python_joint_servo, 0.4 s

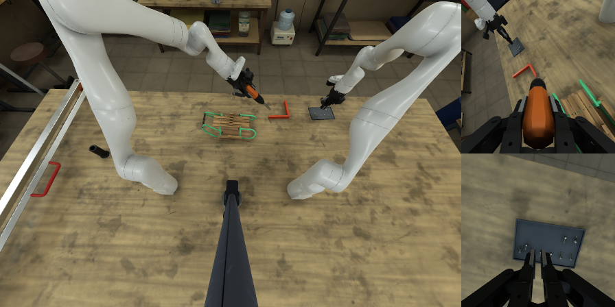R joints -26 43 -1 88 -4 46 41, 554 -541 75, 7 4 -100, 23 -97 -2, 8. L joints 7 31 -27 97 -39 39 122, 477 -71 251, 2 -68 -73, -84 39 -38, 33. Camera -101 2 803, 41 1 -91, 3 -100 0
right.servo_j([-0.456, 0.757, -0.023, 1.543, -0.066, 0.797, 0.714])
right.gripper.move(0.008)
left.servo_j([0.118, 0.534, -0.468, 1.692, -0.681, 0.676, 2.134])
left.gripper.move(0.033)

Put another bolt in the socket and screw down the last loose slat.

right.servo_j([-0.450, 0.867, 0.052, 1.363, -0.056, 0.909, 0.622])
right.gripper.move(0.009)
left.servo_j([0.113, 0.534, -0.472, 1.693, -0.685, 0.676, 2.139])
left.gripper.move(0.023)
